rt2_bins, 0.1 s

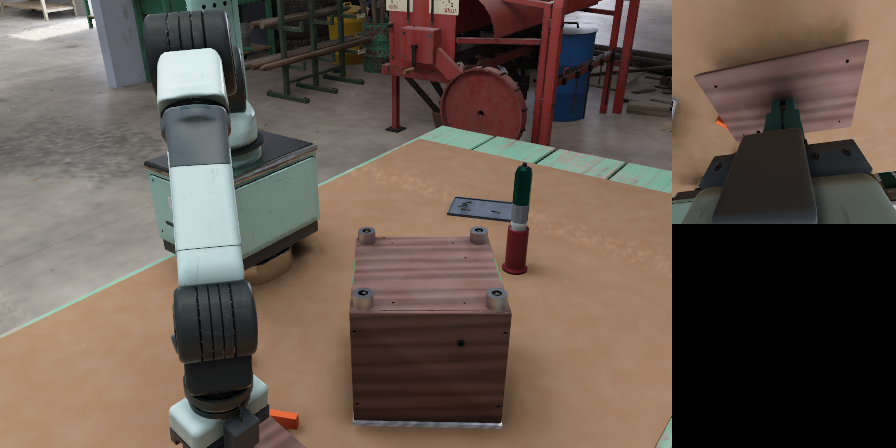R 442 -415 73, -13 0 -99, -4 -100 1, 7. Camera 890 -694 634, -61 66 -45, 75 66 -4

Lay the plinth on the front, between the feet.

0 128 138 139 127 142 142 255
